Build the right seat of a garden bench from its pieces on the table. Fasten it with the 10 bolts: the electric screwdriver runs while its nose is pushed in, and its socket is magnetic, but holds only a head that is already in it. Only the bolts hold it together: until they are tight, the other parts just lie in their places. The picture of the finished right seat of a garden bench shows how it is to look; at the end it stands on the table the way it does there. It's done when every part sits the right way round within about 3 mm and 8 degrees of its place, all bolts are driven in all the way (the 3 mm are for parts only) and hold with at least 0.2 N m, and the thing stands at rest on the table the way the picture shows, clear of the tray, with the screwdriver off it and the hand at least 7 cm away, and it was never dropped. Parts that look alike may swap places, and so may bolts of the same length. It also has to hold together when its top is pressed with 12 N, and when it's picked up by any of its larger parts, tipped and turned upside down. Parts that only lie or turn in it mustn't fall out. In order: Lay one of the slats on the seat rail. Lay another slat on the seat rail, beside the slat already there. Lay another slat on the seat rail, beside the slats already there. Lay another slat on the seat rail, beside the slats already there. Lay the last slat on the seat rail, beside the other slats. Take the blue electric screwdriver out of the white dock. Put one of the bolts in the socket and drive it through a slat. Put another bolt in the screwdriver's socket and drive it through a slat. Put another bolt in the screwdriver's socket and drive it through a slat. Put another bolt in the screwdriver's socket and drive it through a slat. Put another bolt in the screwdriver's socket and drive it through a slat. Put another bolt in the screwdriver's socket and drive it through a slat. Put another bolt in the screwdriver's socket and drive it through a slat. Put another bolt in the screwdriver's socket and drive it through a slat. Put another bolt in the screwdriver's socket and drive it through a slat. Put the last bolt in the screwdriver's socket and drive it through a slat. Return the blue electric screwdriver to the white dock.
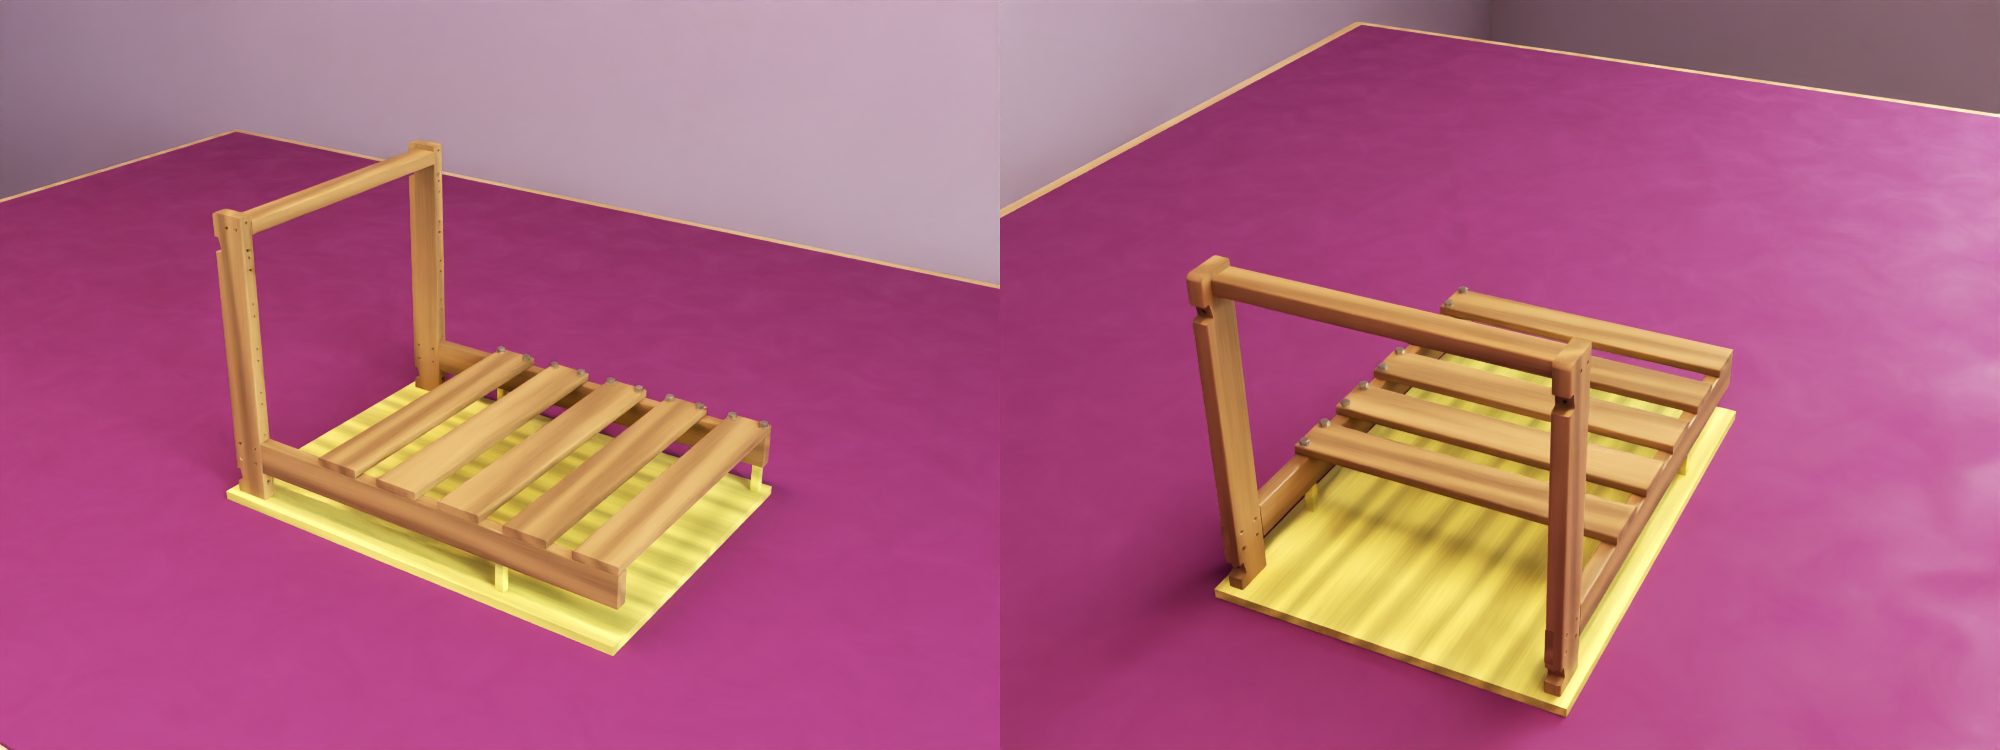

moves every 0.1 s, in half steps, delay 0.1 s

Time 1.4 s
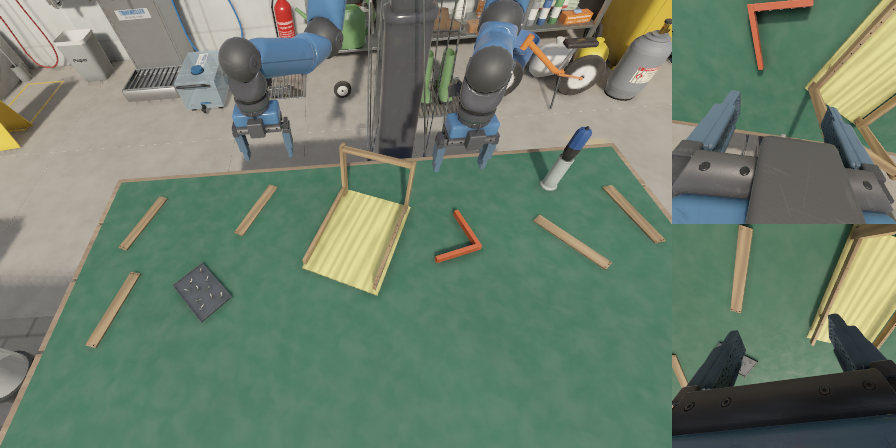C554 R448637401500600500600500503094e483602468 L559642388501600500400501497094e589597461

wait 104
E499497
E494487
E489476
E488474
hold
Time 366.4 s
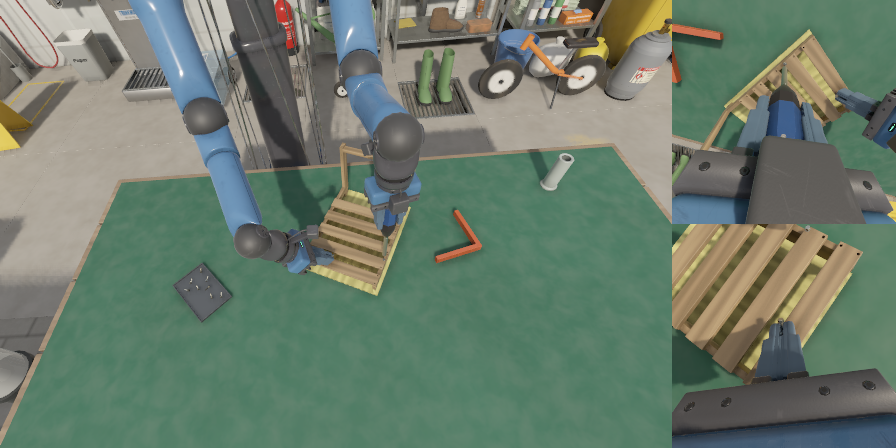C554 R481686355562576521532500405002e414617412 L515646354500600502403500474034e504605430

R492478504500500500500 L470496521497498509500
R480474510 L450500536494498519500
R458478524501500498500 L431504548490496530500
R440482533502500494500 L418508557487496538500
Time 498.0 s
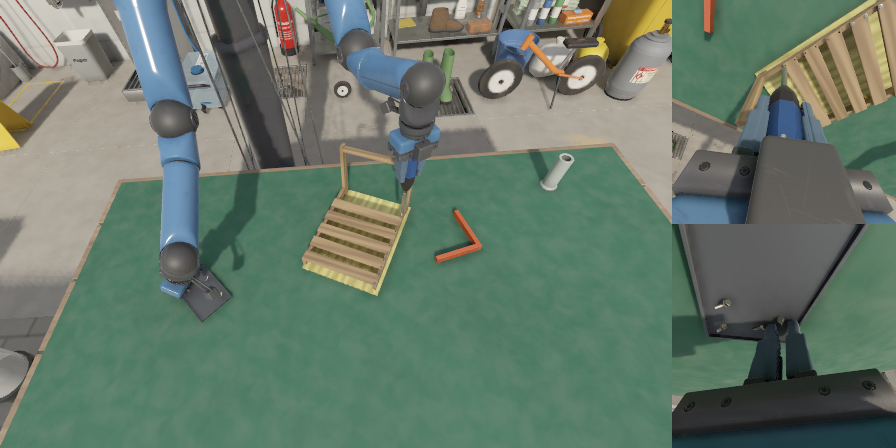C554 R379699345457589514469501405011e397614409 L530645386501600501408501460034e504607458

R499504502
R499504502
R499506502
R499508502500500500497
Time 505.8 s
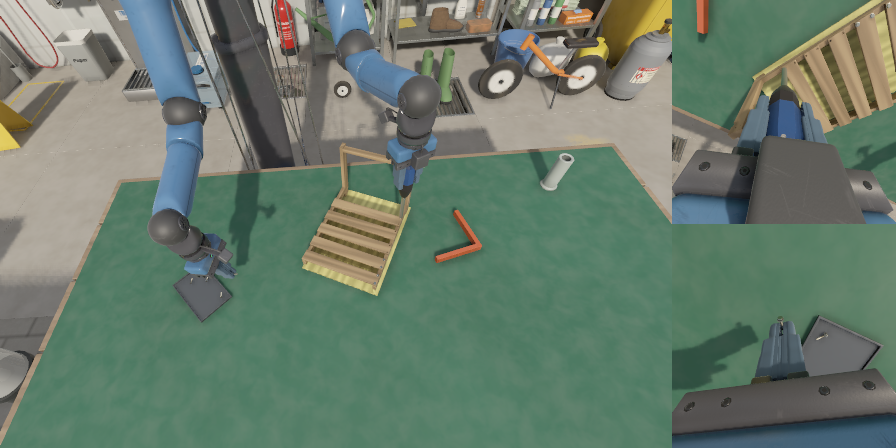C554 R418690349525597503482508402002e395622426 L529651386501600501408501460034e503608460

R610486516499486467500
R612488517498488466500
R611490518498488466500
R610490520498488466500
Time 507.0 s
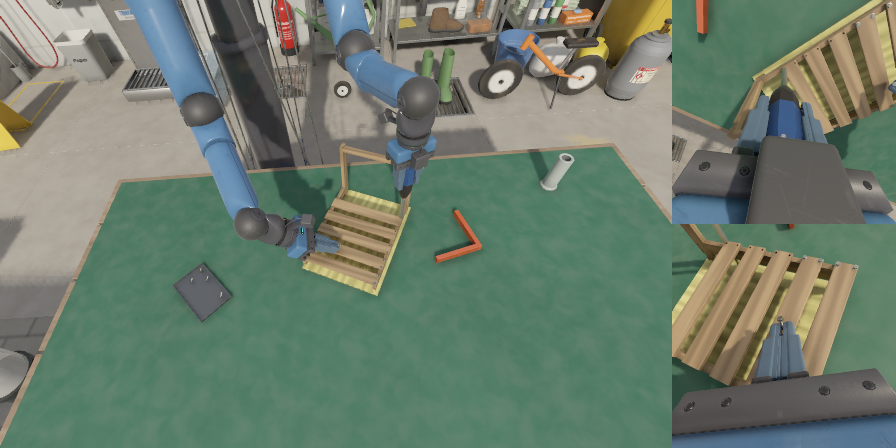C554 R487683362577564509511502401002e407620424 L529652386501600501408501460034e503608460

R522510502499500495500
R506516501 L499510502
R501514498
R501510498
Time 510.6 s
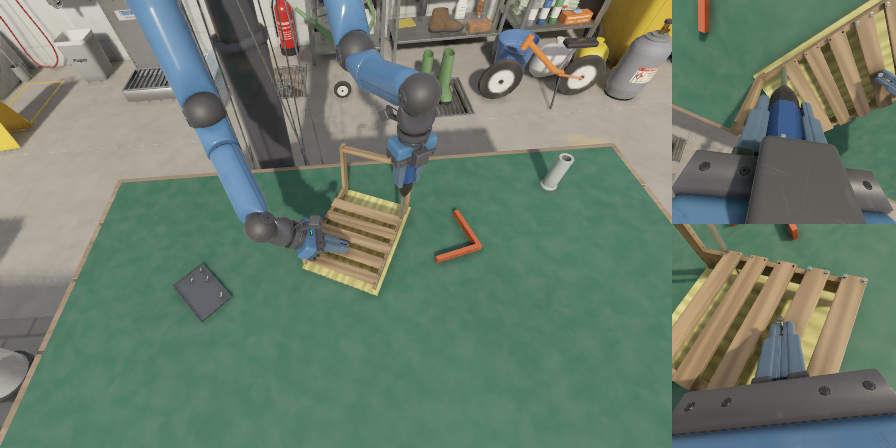C554 R491685362579561509511501401002e410618422 L529649387501600501408501460034e503608460

R498504499 L499478497
R497494501 L497488498
R495486501 L485492498498500503500
R486478503499498502500 L465496500495498509500
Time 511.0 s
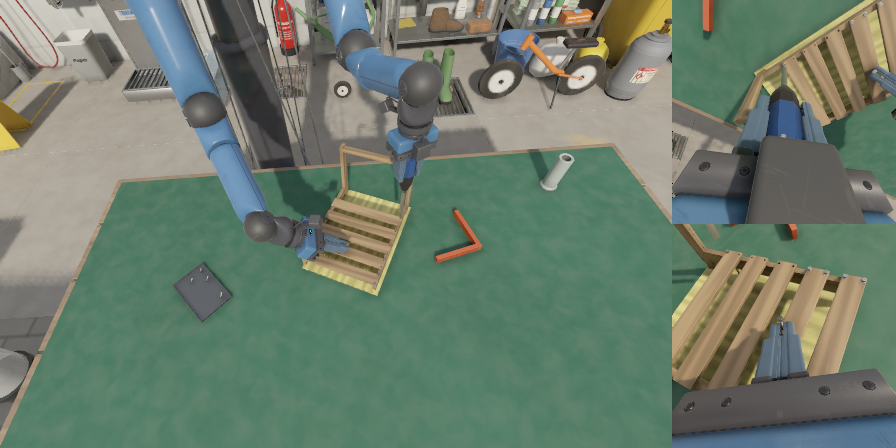C554 R491684362579561509511501401002e410619423 L529645386500600501408501460034e503607459

R470476507499492502500 L442500502492496514500
R442478511498486503500 L421502503487496520500
R418486515499480506500 L406502501485494528500
R407494523499474506500 L400504499482492533500
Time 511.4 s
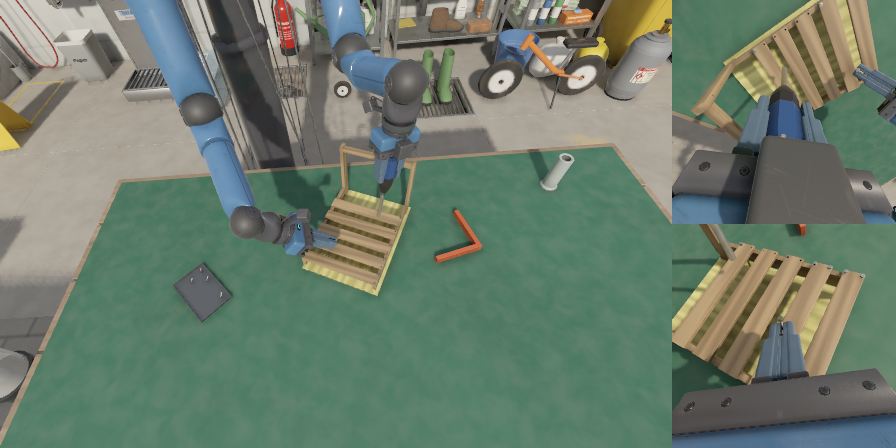C554 R482680364576563514518499402002e406621426 L515646386488599493410486458034e500610462

R401504524498468508500 L401508498481492535500
R398522522499466509500 L401512498481494538500
R403536520500468507500 L401512498483494536500
R414540518500474504500 L402514496484494535500
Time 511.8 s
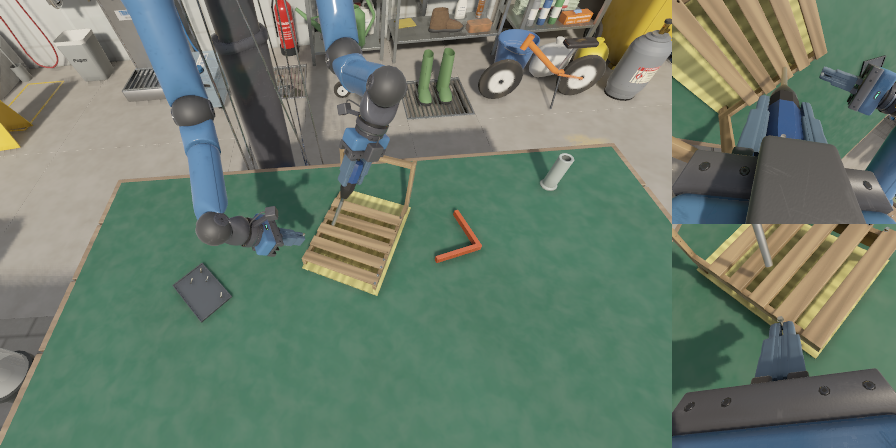C554 R460682369568567530540499408002e401622427 L492648386463590479420457457034e495616471

R430536516500480504500 L408516497486494531500
R452526510501486503500 L418516499488496523500
R471514506499492502500 L436516498492496516500
R489506503 L461516495496498510500
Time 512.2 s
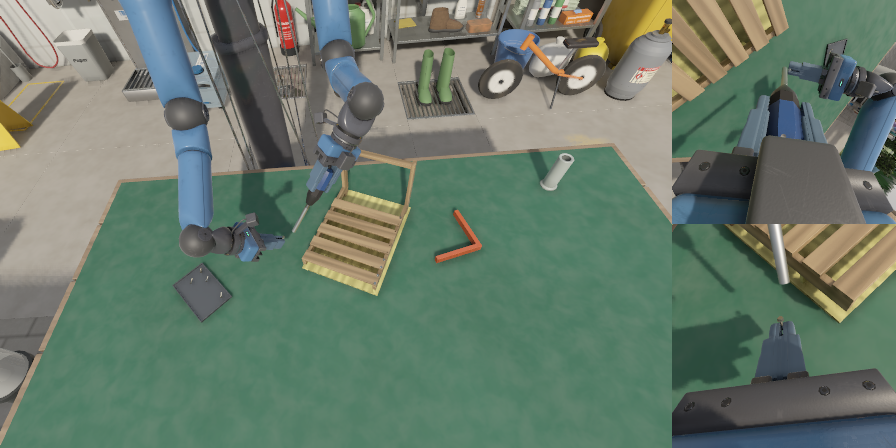C554 R446689371562568538552500415002e398621423 L473652385447579469432439460034e491621480

L482514496498500503500
R500500500
hold
hold
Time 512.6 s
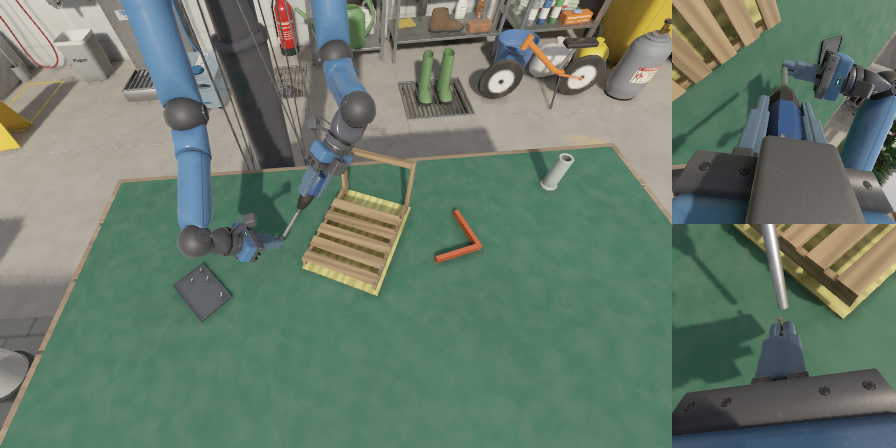C554 R446690372562569538553500415002e397621423 L469655384445577468434437460034e489621481

hold
L500498500
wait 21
L496502502
L491506506
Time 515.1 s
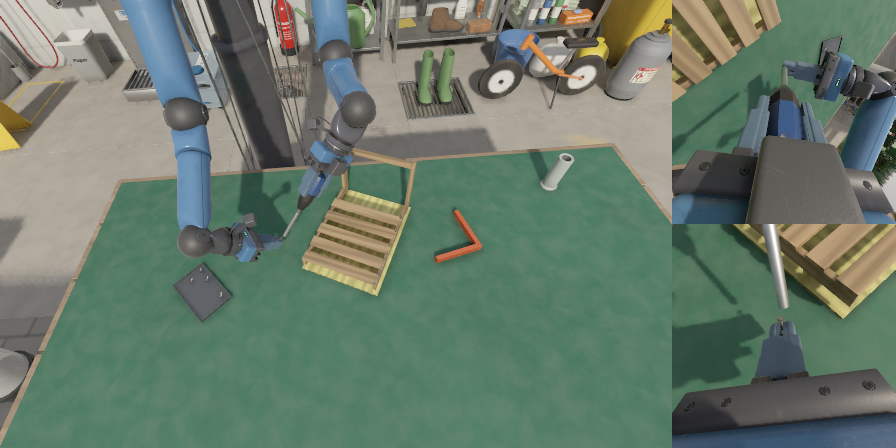C554 R446690371562569538552500415002e397621423 L469655384445577468434437460034e489621481

L490508505
R499498502 L491506504
L493504503
hold
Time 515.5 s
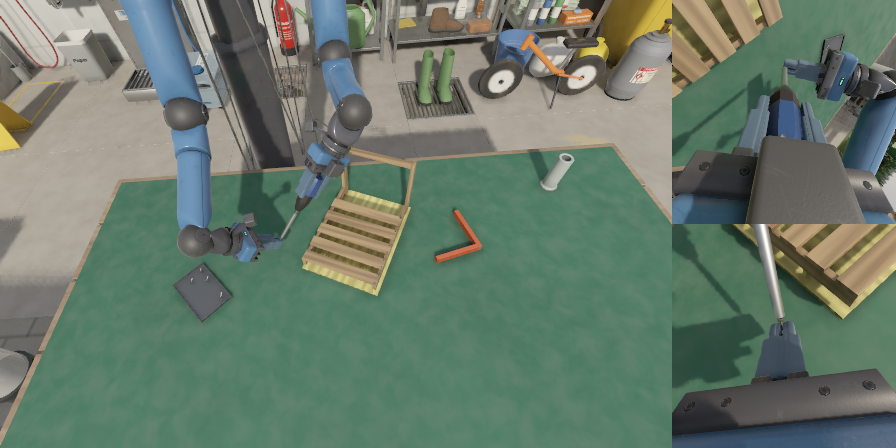C554 R446689372562569538552500415002e397621423 L467657385445577468434437460034e489622482

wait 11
L497500501
L496504500
L495506497
L495508497
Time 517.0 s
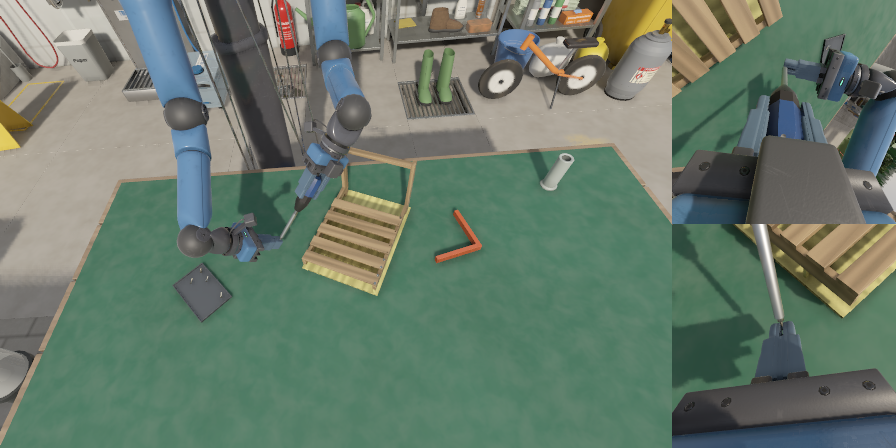C554 R445690371561569538552500415002e397621423 L467657385445577468434437460034e488622483

L494508499
L492508498
L490508496
R503496502501500498507 L492506498
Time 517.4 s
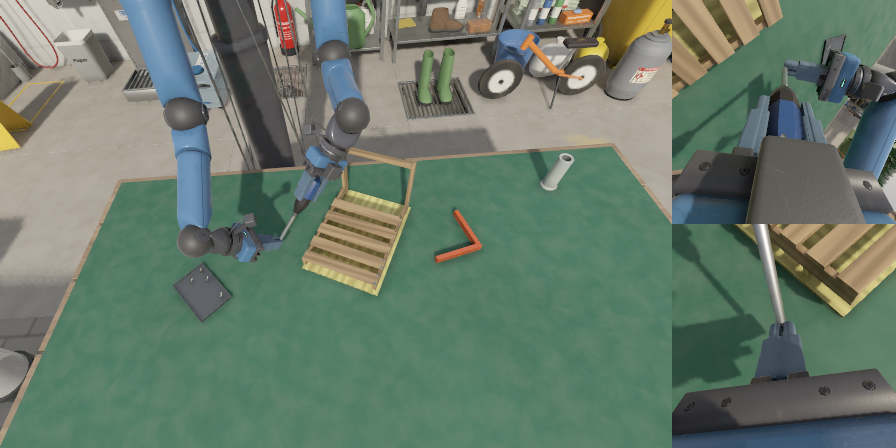C554 R445690371561569538552500415003e397621423 L466659384445577468434437460034e488622482

hold
L497498501
L502492504
L501492505
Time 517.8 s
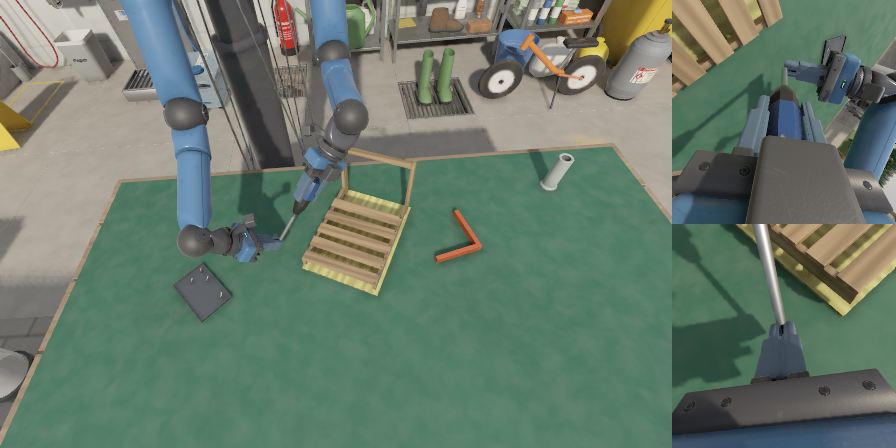C554 R445690371561569538552500415003e397621423 L466659384446578468434437460034e488622482

L501496503
hold
hold
hold
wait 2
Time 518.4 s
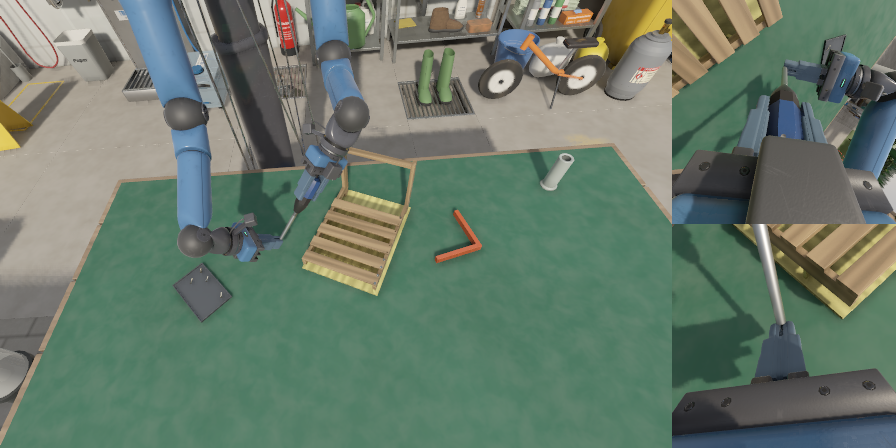C554 R446690372562569538552500415002e397621423 L466658384446578468434437460034e488622483

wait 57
R500500500500500500515
R500500500500500500507
hold
hold
R497496501500500500497
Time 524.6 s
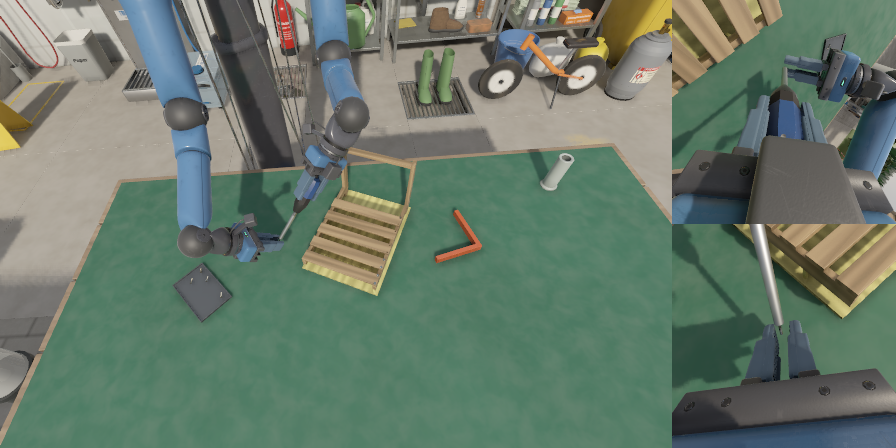C554 R446690371562569538553500415017e397621423 L466658384445577468434437460034e488622482

R492490498
R484486492502502501500 L503494502
R472486488504506505497 L514488499501500498500
R460490485509514515500 L533478497502502492500
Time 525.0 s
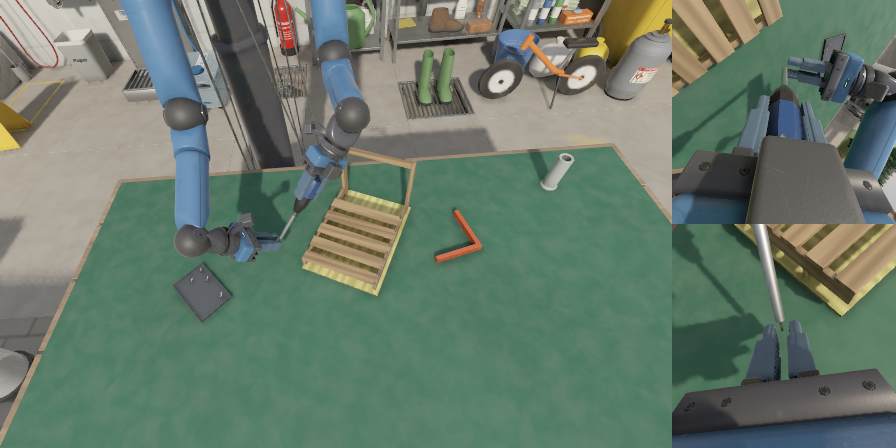C554 R444688371562569538552501415014e397621423 L467658385445577468434437460034e488622482

R447496484518524528500 L553468495507502485500
R440498482523532535500 L571462494510504480500
R442500483524536538500 L584456493511506474500
R446502485523538540500 L591454493514506469500
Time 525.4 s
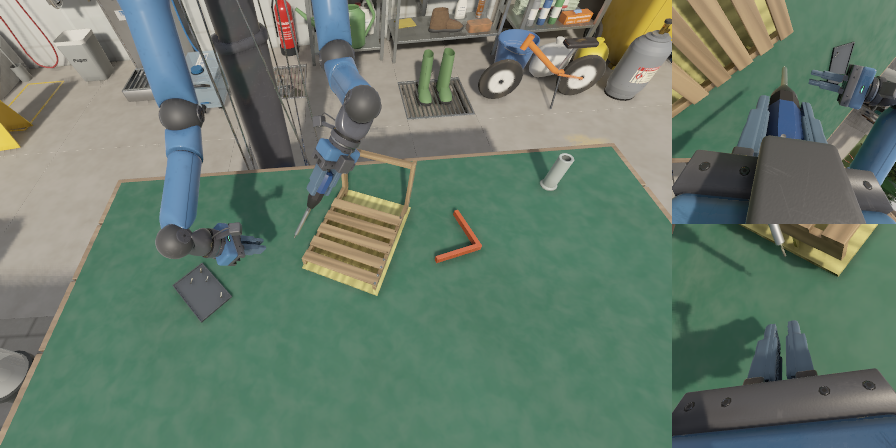C554 R433687367555575537535520408011e395620422 L478652384453584473427446458034e491619477

R447500487522540541500 L597458494516506465500
R450500486518542539500 L602466494518506467500
R452502487515542540500 L606474495518506467490
R452502487515544540500 L606482495517508468490
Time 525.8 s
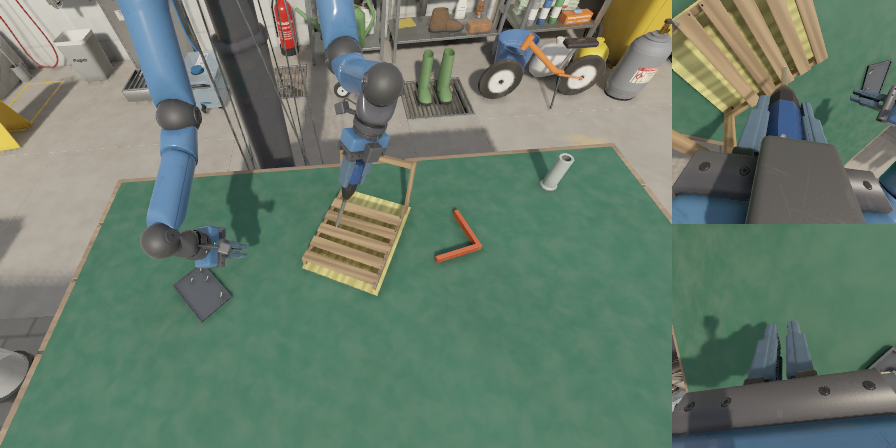C554 R421687363542584535497540408011e394620421 L499644382474596486415471457034e496612464

R453500488514544539500 L605490494516508470490
R453500488510546537500 L592496495513506475490
R451500489508546537500 L572500497510504483500
R450500490506546536500 L548508499506502490500
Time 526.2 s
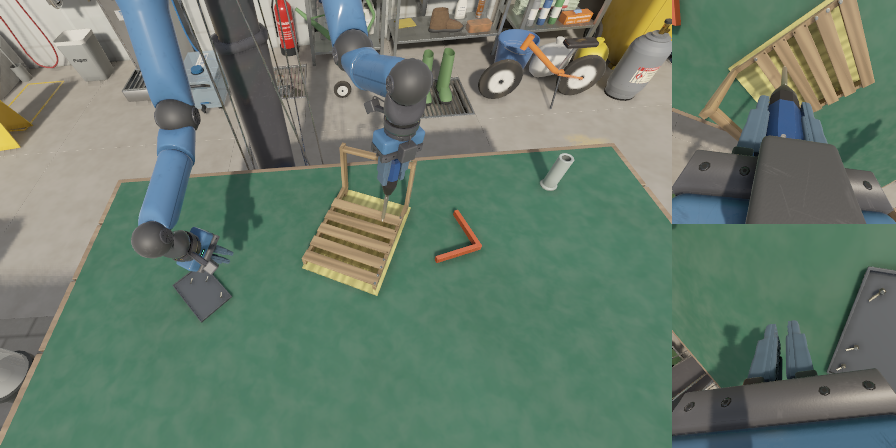C554 R411688360528590533455542422011e393620420 L521641381495600498409495459034e502605455

R451500489504548535500 L521514501
R447500487501548536500 L505514503
R444498484500548535500 L499506502
R440498482498548534500
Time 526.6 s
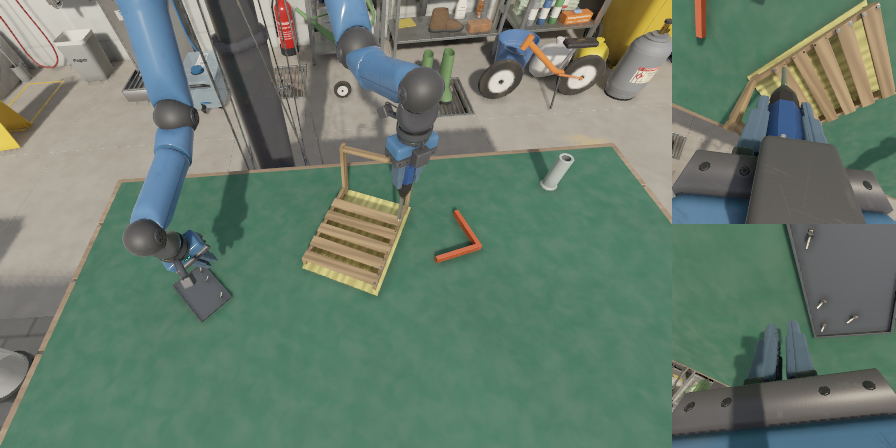C554 R399688358513595529420527446011e392620420 L527644381499600501408500460034e503603454

R439498481496546533500
R447506484498538527500
R462518489497524517500
R478524494496512510500
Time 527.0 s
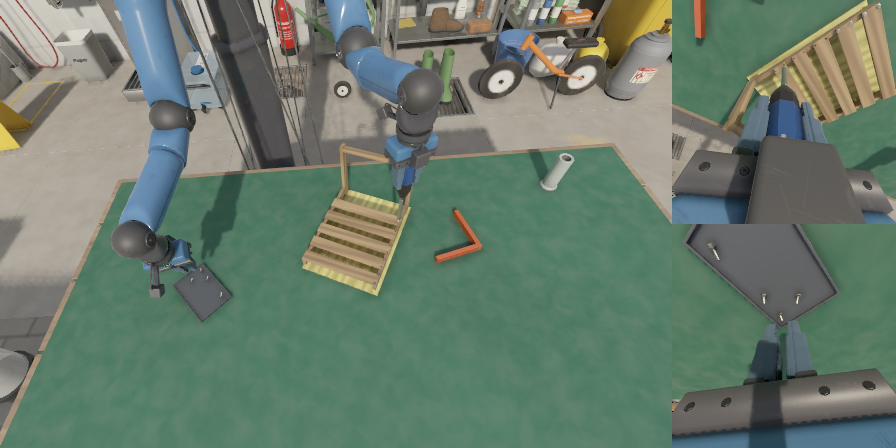C554 R387688354499597525403505477011e391619418 L527645381499600501408500460034e503603454

R489526498
R496518502
R499508502500500500500
hold
